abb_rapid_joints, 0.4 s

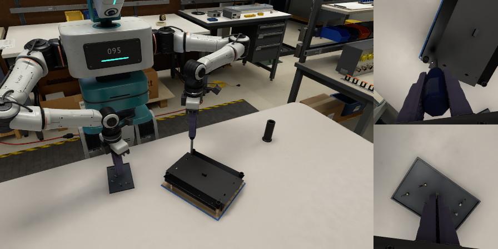R joints 79 26 -111 119 -112 71 -12, 306 -72 38, -1 3 -100, 94 33 0, 2. L joints 89 59 -93 127 -93 87 -52, 357 226 180, 1 0 -100, 86 -50 1, 29. Torso joints 391. Base. Camera 1091 -165 782, -74 37 -57, 43 90 2
T_ROB_R: MoveAbsJ [78.6,26.4,-111.0,118.8,-112.2,71.1,-11.9], vmax, fine, tool0;
T_ROB_R: g_MoveTo 1.5;
T_ROB_L: MoveAbsJ [89.5,59.3,-92.9,127.5,-92.5,87.1,-51.8], vmax, fine, tool0;
T_ROB_L: g_MoveTo 28.6;
Set_torso [390.7];
Set_base [0.0,0.0,0.0];

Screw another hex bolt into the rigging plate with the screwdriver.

T_ROB_R: MoveAbsJ [78.0,41.8,-106.9,121.1,-106.7,60.3,-19.2], vmax, fine, tool0;
T_ROB_R: g_MoveTo 0.5;
T_ROB_L: MoveAbsJ [88.8,59.4,-93.6,127.1,-93.2,86.7,-52.2], vmax, fine, tool0;
T_ROB_L: g_MoveTo 0.0;
Set_base [0.1,0.0,0.0];
